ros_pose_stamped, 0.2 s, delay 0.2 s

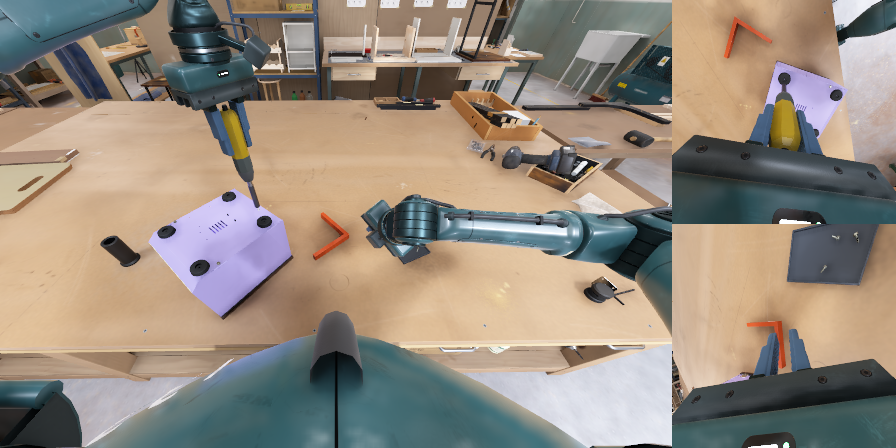R 478 -94 131, 61 12 -78, -56 -64 -54, 16. L 485 176 356, -1 0 -100, -83 56 1, 29. Base. Head 0 46. Camera 110 0 540, 69 0 -72, 0 -100 0
right_pose: {position: {x: 0.4779, y: -0.0945, z: 0.1312}, orientation: {x: -0.863, y: 0.382, z: -0.270, w: 0.192}}
right_gripper: {position: 0.0158}
left_pose: {position: {x: 0.4851, y: 0.1758, z: 0.3556}, orientation: {x: 0.470, y: -0.883, z: -0.001, w: 0.003}}
left_gripper: {position: 0.0290}
base: {forward: 0.0000, left: 0.0000, turn_left: 0.000}
head: {pan: 0.001, tilt: 0.803}

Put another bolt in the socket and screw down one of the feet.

right_pose: {position: {x: 0.4999, y: -0.1339, z: 0.1139}, orientation: {x: -0.767, y: 0.592, z: -0.204, w: 0.143}}
right_gripper: {position: 0.0167}
left_pose: {position: {x: 0.5144, y: 0.2125, z: 0.3578}, orientation: {x: 0.470, y: -0.883, z: -0.001, w: 0.002}}
left_gripper: {position: 0.0001}
base: {forward: 0.0000, left: 0.0001, turn_left: 0.000}
head: {pan: 0.002, tilt: 0.801}
